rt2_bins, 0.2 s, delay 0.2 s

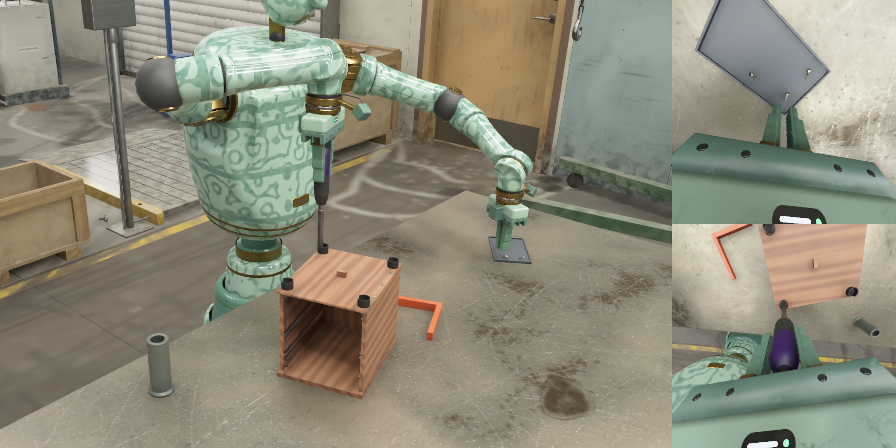R 414 -228 354, 0 0 -100, 34 -94 0, 31. L 540 347 43, 0 -1 -100, 89 -46 0, 9. Base. Camera 1248 -1213 809, -58 71 -40, 77 64 3

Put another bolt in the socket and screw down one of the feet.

0 128 128 127 128 128 128 207 128 128 128 128 128 128 233 128 128 128
